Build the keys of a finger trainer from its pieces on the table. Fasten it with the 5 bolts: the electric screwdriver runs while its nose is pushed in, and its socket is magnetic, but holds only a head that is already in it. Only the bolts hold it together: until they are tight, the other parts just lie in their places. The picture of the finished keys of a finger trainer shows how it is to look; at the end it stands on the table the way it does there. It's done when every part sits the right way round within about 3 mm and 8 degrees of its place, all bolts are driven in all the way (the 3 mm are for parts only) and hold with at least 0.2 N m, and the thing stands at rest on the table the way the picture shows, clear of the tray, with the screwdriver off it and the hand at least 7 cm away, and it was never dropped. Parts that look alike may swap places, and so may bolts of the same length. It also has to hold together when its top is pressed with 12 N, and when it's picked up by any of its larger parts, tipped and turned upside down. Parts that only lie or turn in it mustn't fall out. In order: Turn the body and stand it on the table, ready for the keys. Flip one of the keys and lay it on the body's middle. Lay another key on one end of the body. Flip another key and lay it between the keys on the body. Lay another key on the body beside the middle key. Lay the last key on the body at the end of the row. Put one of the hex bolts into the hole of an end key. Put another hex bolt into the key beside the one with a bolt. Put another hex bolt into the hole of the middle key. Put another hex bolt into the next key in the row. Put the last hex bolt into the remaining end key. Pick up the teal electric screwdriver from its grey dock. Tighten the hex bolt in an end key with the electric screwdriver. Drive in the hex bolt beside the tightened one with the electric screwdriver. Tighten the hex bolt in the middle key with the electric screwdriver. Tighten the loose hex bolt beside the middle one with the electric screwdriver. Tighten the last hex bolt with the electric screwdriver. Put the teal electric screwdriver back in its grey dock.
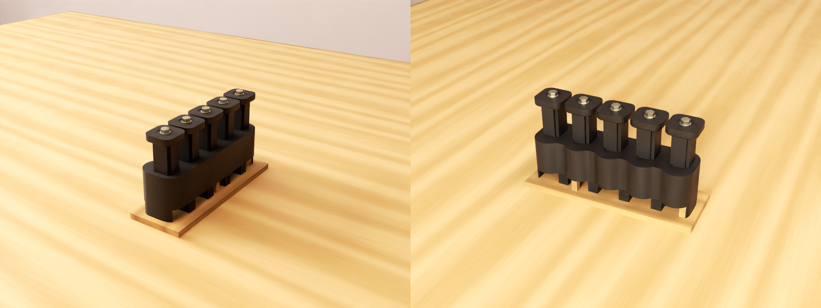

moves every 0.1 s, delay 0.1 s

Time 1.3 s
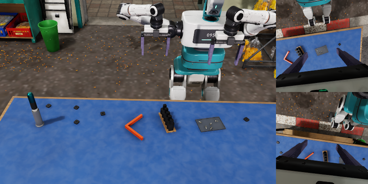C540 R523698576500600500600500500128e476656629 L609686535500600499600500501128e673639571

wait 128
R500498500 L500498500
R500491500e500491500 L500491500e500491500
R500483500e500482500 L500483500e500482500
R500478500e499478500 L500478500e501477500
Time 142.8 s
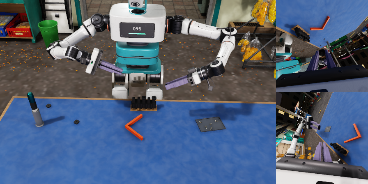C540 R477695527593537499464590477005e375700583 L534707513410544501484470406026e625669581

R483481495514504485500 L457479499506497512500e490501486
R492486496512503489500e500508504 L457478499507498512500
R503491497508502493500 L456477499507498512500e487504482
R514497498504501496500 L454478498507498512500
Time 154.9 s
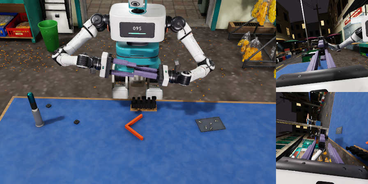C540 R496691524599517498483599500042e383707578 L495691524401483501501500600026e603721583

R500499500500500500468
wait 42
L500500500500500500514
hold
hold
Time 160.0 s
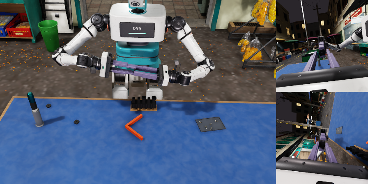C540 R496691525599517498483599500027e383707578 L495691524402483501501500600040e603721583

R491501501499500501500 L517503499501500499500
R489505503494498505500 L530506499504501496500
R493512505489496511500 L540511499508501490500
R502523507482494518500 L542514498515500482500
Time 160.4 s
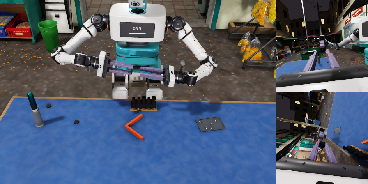C540 R492692525598522499478597493027e381706579 L505693524401487501501495600040e608719585

R510531509477491524500 L542516498521500475500
R514535509475487527500 L543519499525498470500
R515537508475484528500 L544520499526494468500
R516538509476480528500 L542519498524491469500
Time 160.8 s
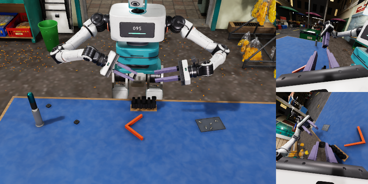C540 R496706529584555500451575455027e383700572 L524701523403526500490463592040e622700588

R516539510477478529500 L541517498522489470500
R516539510480476528500 L541517498521486470500
R515538510484475527500 L542517498520483470500
R515537509487474527500 L543518499518480469500
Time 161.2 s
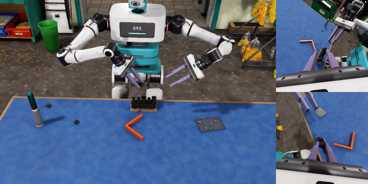C540 R504724534553585501452531418027e398693557 L543709523425566499453446570040e627685588

R515537509489472527500 L544519498516478468500
R515537511492470527500 L543520498513477469500
R514534510495472524500 L542520497510476470500
R510525507497480517500 L542520498507475470500
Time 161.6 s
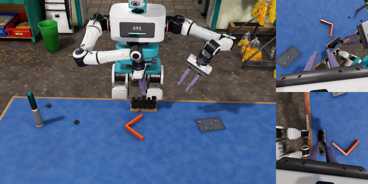C540 R510740538514599502486504401027e424686545 L562717523463593499413465535040e626680584

R505514504498488510500 L538517499505476473500
R502506502499495504500 L527512499502482480500
R501501501500499501500 L516507499500489487500
L507503500
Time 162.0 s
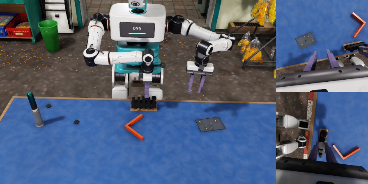C540 R512746540500600500502500400027e437685544 L577723522497600499400497503040e624678579

L501501500
R500500500 L500500500500500500500
hold
hold
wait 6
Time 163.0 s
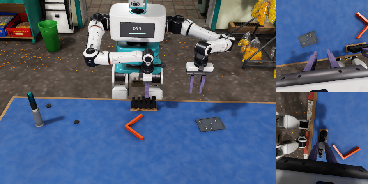C540 R512746540500600500502500400027e438685544 L578724522500600499400500501040e623678579

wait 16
R501501500
R502503500498500498500
R504505500497500496500
R504504500497500496500
R504504500497500497500
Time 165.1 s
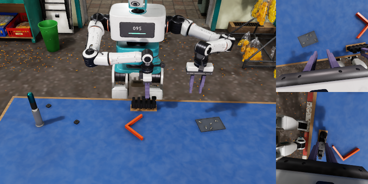C540 R513747540504600497502497400027e436686544 L578724522500600499400500501040e623678579

R504504500497500497500
R504504501497499497500
R503504500497499497500
R502504500
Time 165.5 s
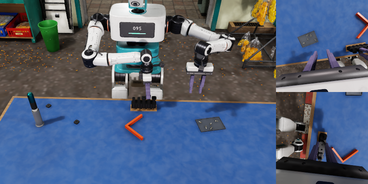C540 R515749540508599493502492400027e435687544 L578724522500600499400500501040e623678579

R500505500
R499505500
R499505500
R500504500
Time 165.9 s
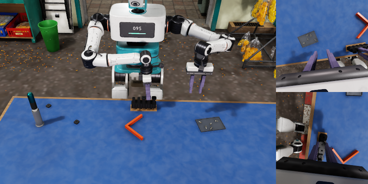C540 R515751540509599492502492400027e434688545 L578724522500600499400500501040e623678579

R500500500
hold
hold
hold
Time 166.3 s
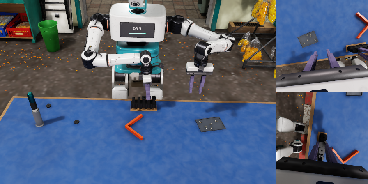C540 R515751540509599492502492400027e434688545 L578724522500600499400500501040e623678579

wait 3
R501501499
R501501498
R502502498
R502502497500498501500
R502502498501500501500
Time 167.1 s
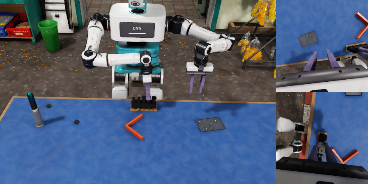C540 R515751540509599492502492400027e434688545 L578724522500600499400500501040e623678579

R502502498502504501500
R502503498503502502500
R502503498503497503500
R502503498502498502500
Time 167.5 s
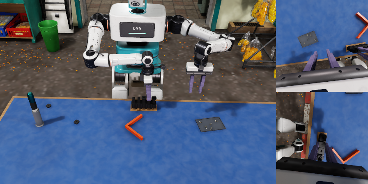C540 R516751539506600495501495400027e437688545 L578724522500600499400500501040e623678579

R502503499502503501500
R502503499502503501500
R502502498502498502500
R501502499
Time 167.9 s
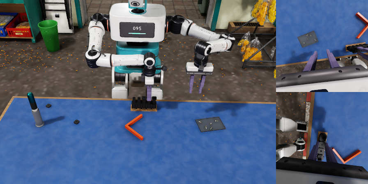C540 R516751539502600499500499400027e440687545 L578724522500600499400500501040e623678579

R501502500501500501500
hold
hold
hold
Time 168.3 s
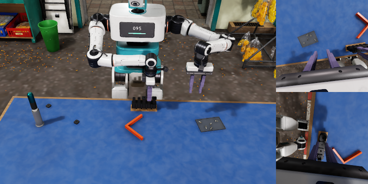C540 R516751539500600500501500400027e442687545 L578724522500600499400500501040e623678579

hold
hold
hold
hold
hold
hold
hold
hold
hold
hold
hold
hold
hold
hold
hold
hold
hold
hold
R500501500
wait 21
R500501500500500500514
R500501500500500500511
hold
hold
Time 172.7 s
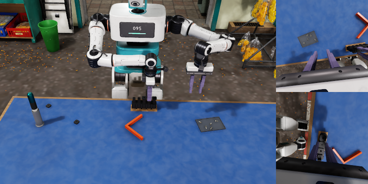C540 R516751539500600500501500400033e442687545 L578724522500600499400500501040e623678579

hold
hold
R500498500
R500494499
R497487499500502499500
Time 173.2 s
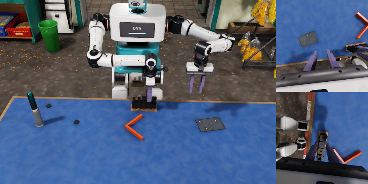C540 R516751539500600500502500400038e442687545 L578724522500600499400500501040e623678579

R491481499501506496505
R478479498503514491500
R462480497505524485500
R452484495507530482500
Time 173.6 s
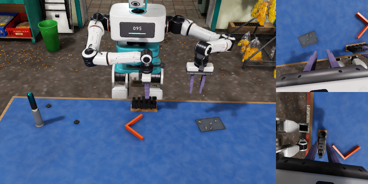C540 R511744538507600502490503400038e432685544 L578724522500600499400500501040e623678579

R450489494510532481505
R450494495513531481497
R450498495515530482500
R450501495518529482500
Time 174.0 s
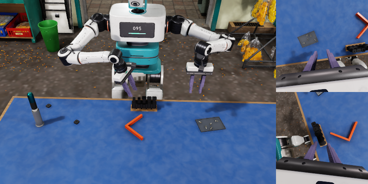C540 R490738535537593506450525417043e396692558 L578724522500600499400500501040e623678579

R449501496520527482507
R449503495521526483500
R451507494523524483500
R455517494526523482500
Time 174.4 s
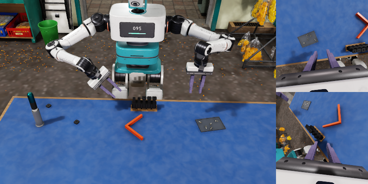C540 R467739533564576510433561457040e374694581 L578724522500600499400500501040e623678579

R460531494529522482500
R465538496530520483500
R468538499529516484500
R474531500524512487500
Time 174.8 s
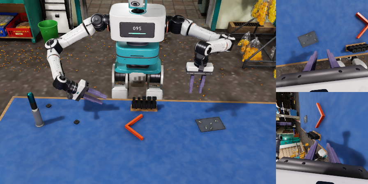C540 R449750530585551513447584511040e371699591 L578724522500600499400500501040e623678579

R483523499518508491500
R491514499510504495500
R497506500504501498500
hold
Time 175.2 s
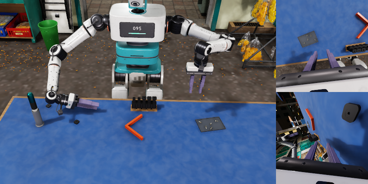C540 R440761529593534513464584541040e376707589 L578724522500600499400500501040e623678579

R501500500500500501500
R500500500
hold
hold
